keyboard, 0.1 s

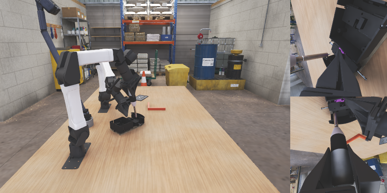R -83 290 965, 35 84 42, -76 -1 66, 36. L -118 424 994, 60 65 -47, -51 76 40, 0. Camera 498, 0 30 96, 100 1 0

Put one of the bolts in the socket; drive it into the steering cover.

R> a1 f4 s1 x10
